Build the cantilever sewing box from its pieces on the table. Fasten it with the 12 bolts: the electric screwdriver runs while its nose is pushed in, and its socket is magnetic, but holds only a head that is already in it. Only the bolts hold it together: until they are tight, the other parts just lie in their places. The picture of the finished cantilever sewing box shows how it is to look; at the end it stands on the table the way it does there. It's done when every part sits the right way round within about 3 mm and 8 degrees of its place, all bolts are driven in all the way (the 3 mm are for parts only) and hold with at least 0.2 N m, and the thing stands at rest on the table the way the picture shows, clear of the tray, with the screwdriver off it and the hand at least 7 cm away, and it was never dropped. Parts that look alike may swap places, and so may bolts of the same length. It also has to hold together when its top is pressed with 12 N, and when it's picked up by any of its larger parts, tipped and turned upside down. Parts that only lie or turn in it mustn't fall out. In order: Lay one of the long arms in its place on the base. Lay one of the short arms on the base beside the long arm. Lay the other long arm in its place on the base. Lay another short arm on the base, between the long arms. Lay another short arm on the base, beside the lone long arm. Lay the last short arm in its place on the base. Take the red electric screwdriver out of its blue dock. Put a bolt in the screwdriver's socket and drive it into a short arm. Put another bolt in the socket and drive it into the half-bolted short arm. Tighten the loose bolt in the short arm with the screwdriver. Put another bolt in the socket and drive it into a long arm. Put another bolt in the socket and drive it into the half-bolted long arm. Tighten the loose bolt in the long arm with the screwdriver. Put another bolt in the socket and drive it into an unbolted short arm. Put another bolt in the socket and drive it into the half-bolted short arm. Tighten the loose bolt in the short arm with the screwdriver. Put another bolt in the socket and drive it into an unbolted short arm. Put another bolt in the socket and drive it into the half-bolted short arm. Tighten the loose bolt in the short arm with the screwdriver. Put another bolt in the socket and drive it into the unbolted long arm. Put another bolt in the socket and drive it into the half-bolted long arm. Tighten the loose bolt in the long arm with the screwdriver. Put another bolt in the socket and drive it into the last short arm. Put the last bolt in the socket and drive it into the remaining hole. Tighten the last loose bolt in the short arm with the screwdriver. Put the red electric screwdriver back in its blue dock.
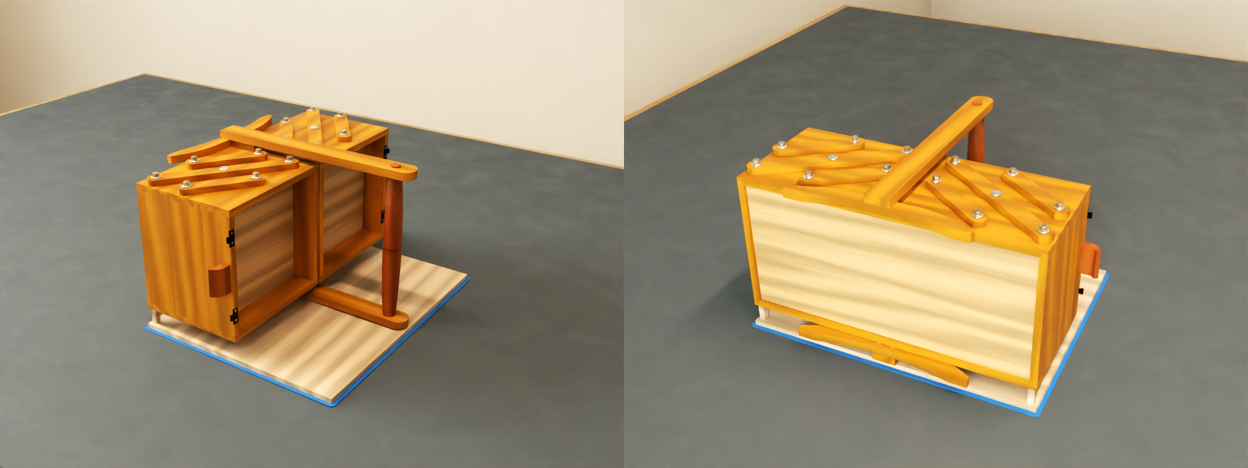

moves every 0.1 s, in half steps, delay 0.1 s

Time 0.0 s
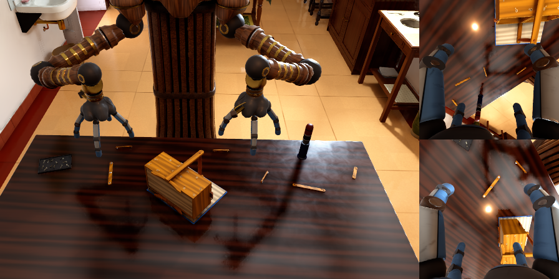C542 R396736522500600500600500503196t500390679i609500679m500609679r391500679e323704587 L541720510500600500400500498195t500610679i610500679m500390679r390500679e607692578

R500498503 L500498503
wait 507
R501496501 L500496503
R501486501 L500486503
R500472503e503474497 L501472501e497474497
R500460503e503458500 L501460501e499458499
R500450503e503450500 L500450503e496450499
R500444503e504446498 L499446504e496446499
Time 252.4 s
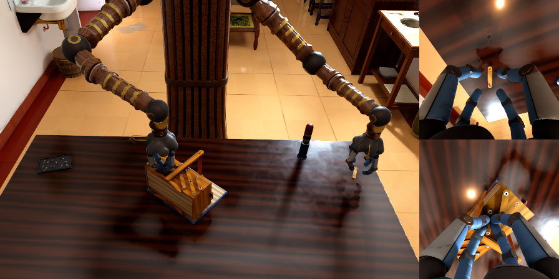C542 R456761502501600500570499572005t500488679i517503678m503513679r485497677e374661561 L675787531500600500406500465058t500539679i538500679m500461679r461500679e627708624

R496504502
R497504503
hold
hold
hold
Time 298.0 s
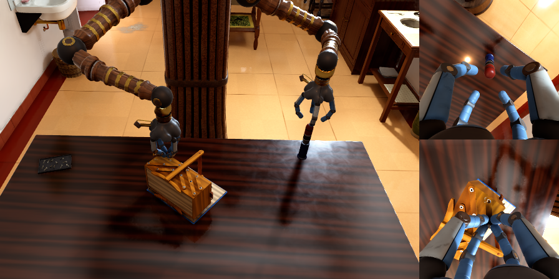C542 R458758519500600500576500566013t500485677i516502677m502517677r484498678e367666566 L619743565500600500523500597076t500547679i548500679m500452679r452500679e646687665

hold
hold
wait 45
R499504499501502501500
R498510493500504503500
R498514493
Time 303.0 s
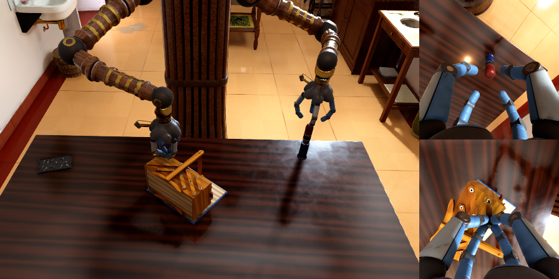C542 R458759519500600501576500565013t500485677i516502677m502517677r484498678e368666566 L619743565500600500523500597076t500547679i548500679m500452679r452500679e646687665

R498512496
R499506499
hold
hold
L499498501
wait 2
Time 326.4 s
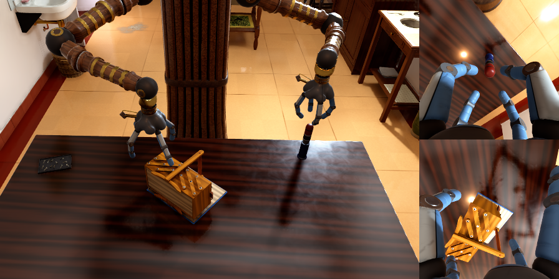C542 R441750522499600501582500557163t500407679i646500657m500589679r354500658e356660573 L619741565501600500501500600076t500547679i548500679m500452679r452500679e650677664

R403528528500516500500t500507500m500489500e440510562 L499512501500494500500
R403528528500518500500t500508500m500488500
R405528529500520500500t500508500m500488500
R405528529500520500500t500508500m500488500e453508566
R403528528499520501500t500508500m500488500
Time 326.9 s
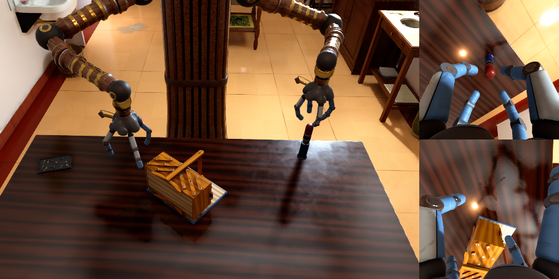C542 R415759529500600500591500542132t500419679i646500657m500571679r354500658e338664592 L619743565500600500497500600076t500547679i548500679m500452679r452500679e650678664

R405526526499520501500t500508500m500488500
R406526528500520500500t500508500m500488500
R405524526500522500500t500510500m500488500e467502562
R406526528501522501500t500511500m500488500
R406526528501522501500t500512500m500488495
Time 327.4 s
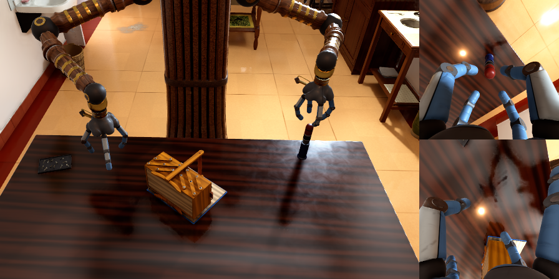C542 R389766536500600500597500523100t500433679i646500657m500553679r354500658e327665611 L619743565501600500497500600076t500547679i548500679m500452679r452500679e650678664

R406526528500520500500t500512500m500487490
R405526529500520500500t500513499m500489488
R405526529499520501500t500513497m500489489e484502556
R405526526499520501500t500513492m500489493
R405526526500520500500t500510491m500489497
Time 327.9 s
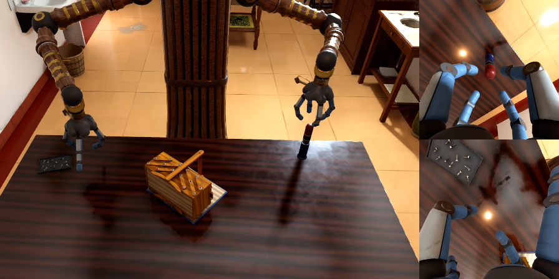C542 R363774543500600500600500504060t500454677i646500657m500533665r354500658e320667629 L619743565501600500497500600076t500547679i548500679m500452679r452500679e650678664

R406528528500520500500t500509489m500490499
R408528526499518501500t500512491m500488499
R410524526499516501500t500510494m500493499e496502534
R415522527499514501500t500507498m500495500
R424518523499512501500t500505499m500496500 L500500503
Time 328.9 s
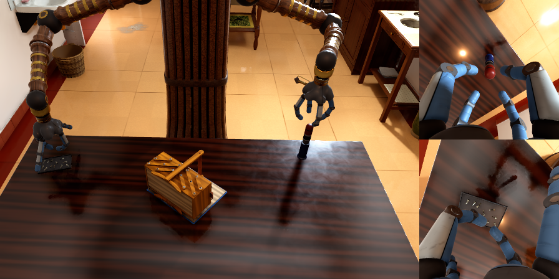C542 R323787553500600500598500479015t500481663i646500657m500515663r354500658e318672647 L619743565501600500497500600076t500547679i548500679m500452679r452500679e650678664

Rt500501499i499500501m500497499
R501502501t500505496i495500504m500492494r503500502
Rt500508494i493500506m500487491r507500506
Ri492500506m500489492r508500506
Rt500498504i499500500m500507505r501500501
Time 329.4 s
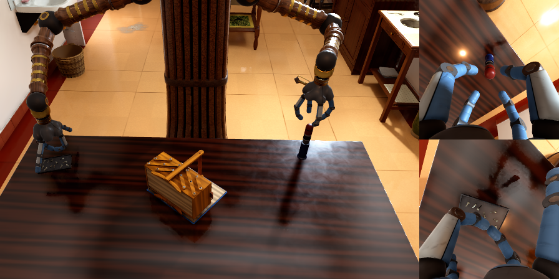C542 R322789553500600500598500479000t500489658i641500662m500506656r359500662e319673647 L619743565501600500497500600076t500547679i548500679m500452679r452500679e650678664

Ri506500495r494500495
hold
hold
hold
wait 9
L502512504
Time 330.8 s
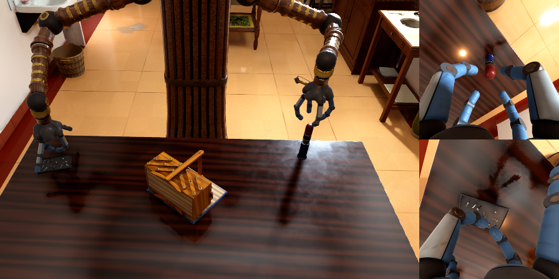C542 R322789553500600500598500479009t500485663i646500658m500514662r355500658e319673647 L619743565501600500497500600076t500547679i548500679m500452679r452500679e650678664

L502528504
L502542504
L502552504
L500554503
L499550501e493520499
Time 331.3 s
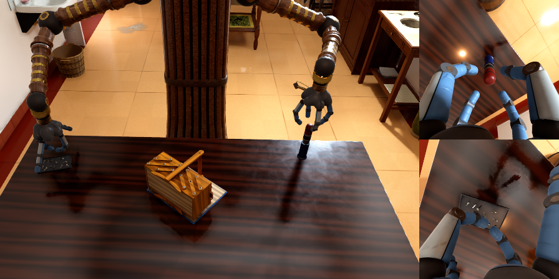C542 R322789553500600500598500479009t500485663i646500658m500514662r355500658e319673647 L619752565500600500497500600076t500547679i548500679m500452679r452500679e648682665

Re498494493 L499542501
L501534501
L501524501
L501518501
hold
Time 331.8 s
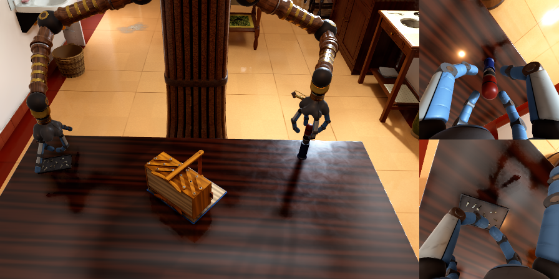C542 R322790553500600500598500479010t500485663i646500658m500514662r355500658e318673647 L619763565501600500497500600076t500547679i548500679m500452679r452500679e646687665

L500502503
hold
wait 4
Lt500497500i496500500m500504500r504500500
Lt500495500i494500500m500506500r506500500
Lm500506500
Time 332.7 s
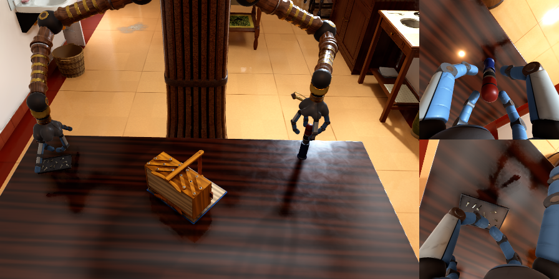C542 R322789553500600500598500479010t500485663i646500658m500514662r355500658e318672647 L619764565501600500497500600074t500547679i547500679m500453679r453500679e646688666

Lt500495500i494500500m500506500r506500500
Lt500495501i494500500m500506500r506500500
Lt500495501i494500500m500506500r506500500
Lt500495500i494500500m500506500r506500500
Lt500493500i494500500m500506500r506500500
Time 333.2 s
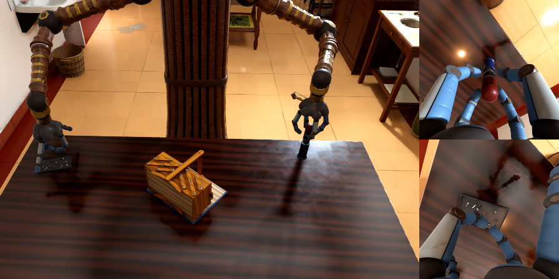C542 R322789553500600500598500479010t500485663i646500658m500514662r355500658e318672647 L619764565501600500497500600057t500538680i538500679m500462679r462500679e646688666

Lt500494500i494500500m500506500r506500500
Lt500494500i494500500m500506500r506500500
Lt500494499i494500499m500507499r506500499
Lt500494499i494500499m500507499r506500499
Lt500494500i494500500m500506500r506500500
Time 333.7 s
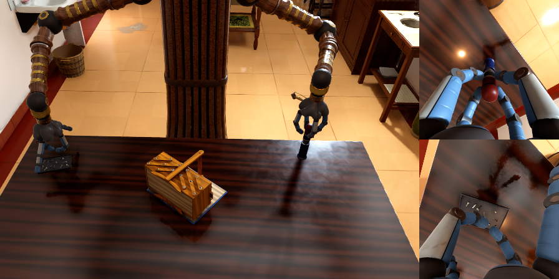C542 R322789553500600500598500479010t500485663i646500658m500514662r355500658e318672647 L619764565501600500497500600038t500529679i529500679m500471679r471500679e646687666

Lm499500500r500501500
Lt500499500i499500500m499502499r502500499
Lt500488493i483500490m500520489r519500490
Lt500477486i468501479m500536478r535500479
Lt500471481i460500471m500544469r543500470
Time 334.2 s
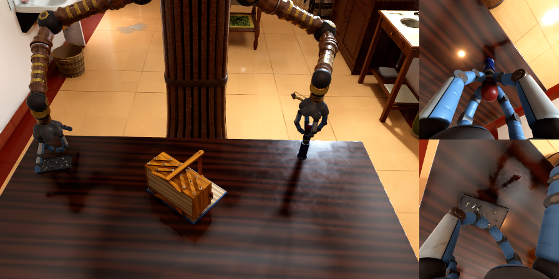C542 R322789553500600500598500479010t500485663i646500658m500514662r355500658e318673647 L619764565501600500497500600030t500524679i523500678m500474679r474500679e646687666

hold
Li462500472m499542470
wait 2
Li462500473
hold
L500490503
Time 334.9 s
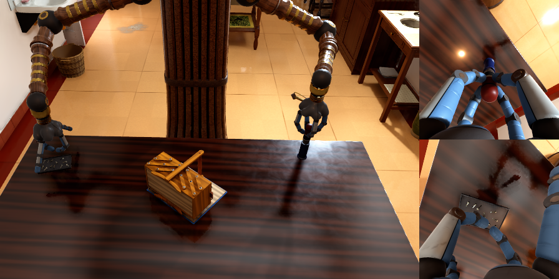C542 R322789553500600500598500479010t500485663i646500658m500514662r355500658e318672647 L619764565501600500497500600028t500523678i522500677m500475678r474500678e646688666

L500478503
L500462500
L500444500
L500430500
L501424501e518464492
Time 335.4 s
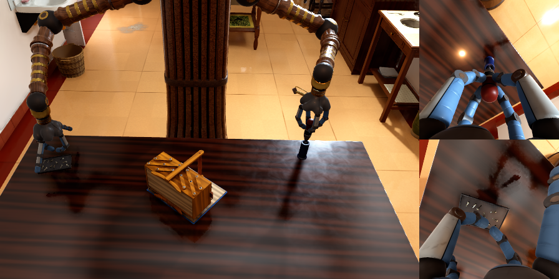C542 R322789553500600500598500479010t500485663i646500658m500514662r355500658e318672647 L619755565501600500497500600028t500523678i522500677m500475678r474500678e647685665

L500428503
L500436503
L500446503r542499470
L501456501
L501470501
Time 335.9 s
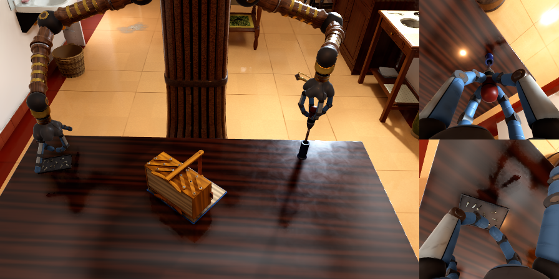C542 R322789553500600500598500479010t500485663i646500658m500514662r355500658e318673647 L619738565501600500497500600028t500523678i522500677m500475678r474500678e651677664

hold
hold
hold
hold
hold
Li463500473
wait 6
Lr542499470
hold
Lt499472482
Lt499472482i463499474
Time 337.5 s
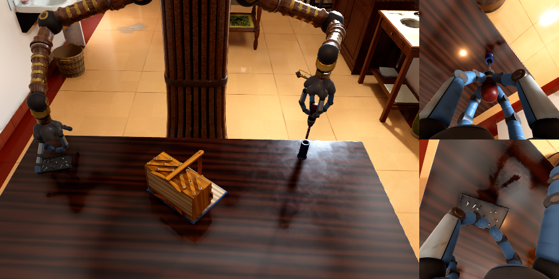C542 R322789553500600500598500479010t500485663i646500658m500514662r355500658e318673647 L619736565501600500497500600028t500523678i522500677m500475678r474500678e651675663

Lt499472482
Lt499472482
Lt499472482
Lt499472482
Lt499472482
Lt499472482i463500474m499542470
Lt499472482
Lt499472482r542498470
Lt499472482
Lt499472482
Lt499472482
Lt499472482
Lt499472482
Lt499472482
Lt499472482
Lt499472482
Lt499472482
Lt499472482
Lt499472482
Lt499472481
Lt499472482
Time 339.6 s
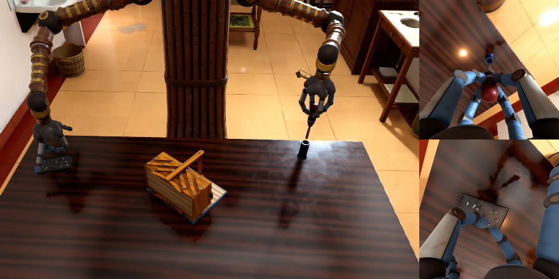C542 R322789553500600500598500479010t500485663i646500658m500514662r355500658e318673647 L619736565501600500497500600028t500523678i522499677m500475678r474500678e651675663

Lt499472482
Lt499473482
Lt499473482
Lt499473482
Lt499473482r543498469
Lt499473482i464499475
Lt499473482
Lt499473482
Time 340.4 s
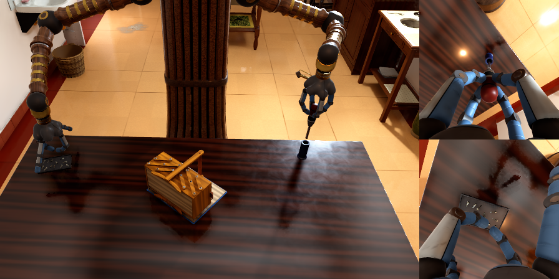C542 R322789553500600500598500479010t500485663i646500658m500514662r355500658e318673647 L619736565501600500497500600028t500523678i522499677m500475679r474499678e651675663

Lt499473482
Lt499473482
Lt499473482
Lt499473482
Lt499473482
Lt499473482
Lt499473482
Lt499473482
Lt499473482
Lt499473482
Lt499473482
Lt499473482
Lt498473482r543499468
Lt498473482
Lt498473482
Lt498473483
Lt498473483
Lt498473482
Lt498473483
Lt498473483
Lt498473483i464499476
Lt498473483
Lt498473483
Lt498473483
Lt498473483
Lt498473483
Lt498473483
Lt498473483
Lt498473483
Lt498473483i465499476
Lt498473483
Lt498473483r544498468
Lt498473483
Lt498473483
Lt498474483
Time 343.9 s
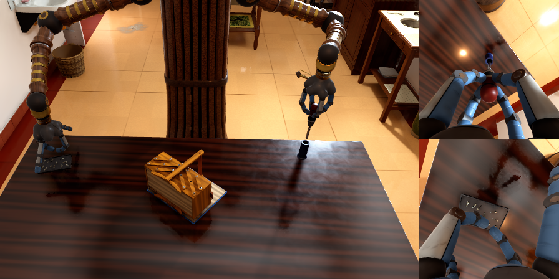C542 R322789553500600500598500479010t500485663i646500658m500514662r355500658e318673647 L619736565501600500497500600028t500523678i523499678m501475679r474499678e651675663

Lt498474483
Lt498474483r543499468
Lt498474483
Lt498474483m498543470
Lt498474483
Lt498474483
Lt498474483i465498476m498543469
Lt498474483
Lt498474483
Lt498474483
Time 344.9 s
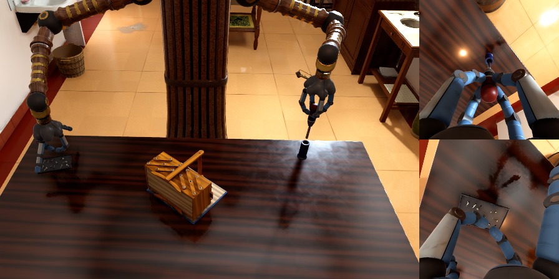C542 R322789553500600500598500479010t500485663i646500658m500514662r355500658e318673647 L619736565501600500497500600028t500523678i523499678m500475679r474499678e651675663

Lt498474483
Lt498474483
Lt498474483
Lt498474483r543498469
Lt498474483i465500477
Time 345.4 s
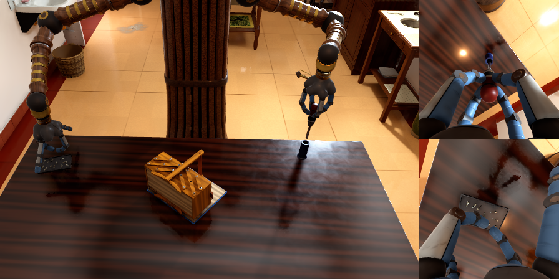C542 R322789553500600500598500479010t500485663i646500658m500514662r355500658e318673647 L619736565501600500497500600028t500523678i522499677m500475679r474500678e651675663

Lt498474483
Lt498474483
Lt498474483
Lt498474483
Lt498474483r543497468
Lt498474483
Lt498474483
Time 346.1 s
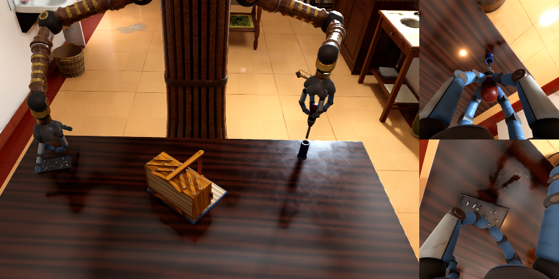C542 R322789553500600500598500479010t500485663i646500658m500514662r355500658e318673647 L619736565501600500497500600028t500523678i522499678m500475679r474500678e651675663

Lt498474483
Lt498474483
Lt498474483r544498467
Lt498474483
Lt498474483r543498468
